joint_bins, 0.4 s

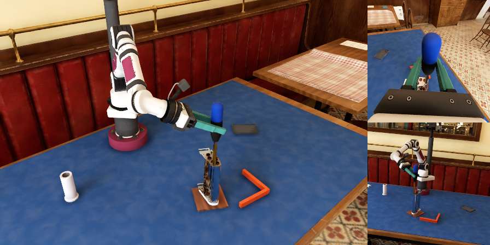R joints 68 35 81 41 91 41, 382 -358 317, 85 28 -44, 32 -95 0, 34. Camera 354 -1134 804, -8 85 -52, 100 9 0

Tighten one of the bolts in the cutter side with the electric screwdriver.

128 129 129 129 127 127 0
